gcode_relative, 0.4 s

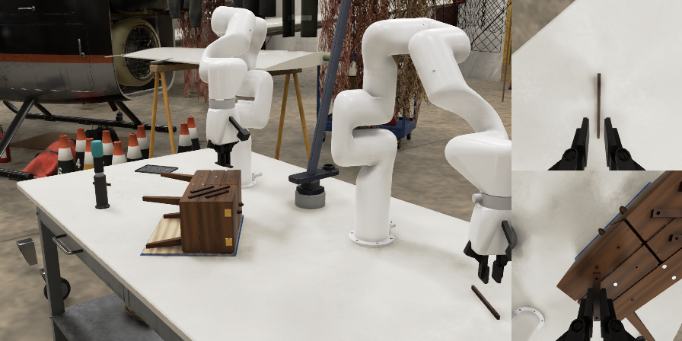R 307 -38 205, 0 0 -100, 99 12 0, 8. L 130 739 82, 0 0 -100, 83 -55 0, 20. Camera 1191 1366 635, -56 -78 -27, -81 58 -2

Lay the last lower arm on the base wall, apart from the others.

T1 G91 G1 X-0.5 Y-0.2 Z-6.6 A0.0 B0.0 C0.0 S0.5
T2 G91 G1 X1.9 Y1.6 Z-7.0
